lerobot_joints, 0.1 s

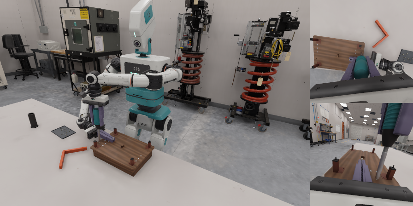R joints 38 33 -68 74 -30 49 -111, 453 30 78, 2 99 -11, 100 -2 0, 2. L joints 95 4 -92 72 -86 90 82, 496 -26 197, 2 0 -100, 25 -97 1, 37. Torso joints 363. Base. Camera 1070 628 687, -81 -42 -40, -48 88 4
{"right_j1.pos": 38.5, "right_j2.pos": 32.7, "right_j3.pos": -68.4, "right_j4.pos": 74.3, "right_j5.pos": -30.2, "right_j6.pos": 49.0, "right_j7.pos": -110.5, "right_grip.pos": 2, "left_j1.pos": 94.8, "left_j2.pos": 4.3, "left_j3.pos": -91.8, "left_j4.pos": 71.9, "left_j5.pos": -86.2, "left_j6.pos": 89.8, "left_j7.pos": 82.3, "left_grip.pos": 29, "t1.pos": 363.4, "forward.pos": 0.0, "left.pos": 0.0, "turn_left.pos": 0.0}

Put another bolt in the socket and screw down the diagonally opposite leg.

{"right_j1.pos": 38.8, "right_j2.pos": 32.5, "right_j3.pos": -69.6, "right_j4.pos": 73.8, "right_j5.pos": -31.4, "right_j6.pos": 47.9, "right_j7.pos": -109.7, "right_grip.pos": 2, "left_j1.pos": 94.1, "left_j2.pos": 4.1, "left_j3.pos": -92.0, "left_j4.pos": 71.1, "left_j5.pos": -86.1, "left_j6.pos": 89.6, "left_j7.pos": 81.8, "left_grip.pos": 0, "t1.pos": 362.6, "forward.pos": 0.0, "left.pos": 0.0, "turn_left.pos": 0.0}
